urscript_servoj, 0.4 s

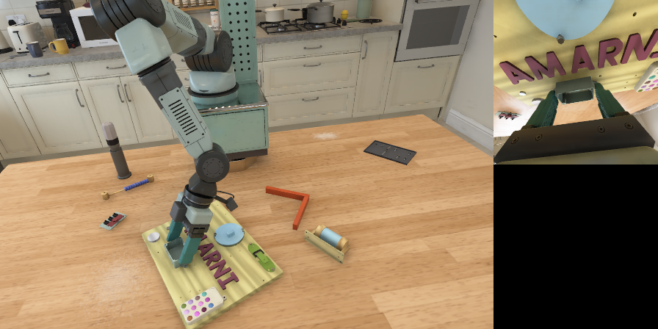R joints 26 60 26 120 68 -48 -20, 432 -157 39, 21 -45 -87, 91 42 1, 71. Camera 945 -31 575, -84 8 -54, 13 99 -7
servoj([0.4565, 1.0557, 0.4490, 2.0864, 1.1914, -0.8411, -0.3566])
rq_move(64)

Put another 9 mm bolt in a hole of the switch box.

servoj([0.4434, 0.9470, 0.5157, 2.1295, 1.3087, -0.8172, -0.4180])
